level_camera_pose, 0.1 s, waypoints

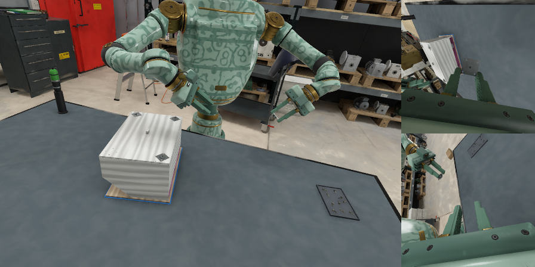R 52 294 675, 77 62 17, -25 53 -81, 27. L 330 347 774, -73 68 -8, 64 63 -44, 31. Base. Camera 574, 5 51 86, 100 -10 0
R513573419577562517475553419027 L582587444427568492564563456031 B500500500

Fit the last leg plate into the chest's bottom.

R522572429588542521492557418027 L575578445416554491549565442025
